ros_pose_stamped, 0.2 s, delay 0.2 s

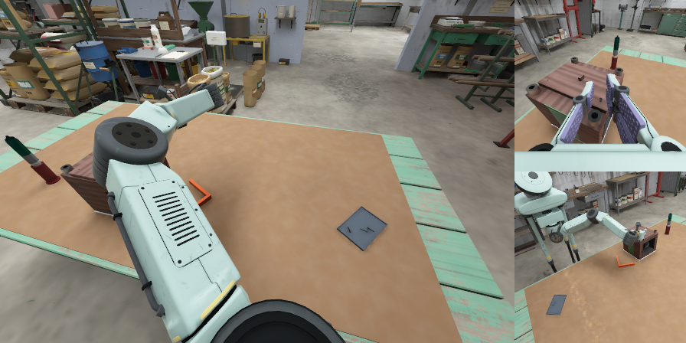R 687 515 258, -39 86 -33, 91 42 1, 20. Base. Head 14 43. Camera 236 20 583, 71 17 -68, 24 -97 0
pose: {position: {x: 0.6872, y: 0.5154, z: 0.2582}, orientation: {x: -0.436, y: -0.688, z: -0.318, w: 0.485}}
gripper: {position: 0.0203}
base: {forward: 0.0000, left: 0.0000, turn_left: 0.000}
head: {pan: 0.242, tilt: 0.751}

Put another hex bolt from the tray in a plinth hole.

pose: {position: {x: 0.6918, y: 0.4849, z: 0.2501}, orientation: {x: -0.546, y: -0.706, z: -0.277, w: 0.356}}
base: {forward: 0.0000, left: 0.0001, turn_left: 0.000}
head: {pan: 0.239, tilt: 0.751}
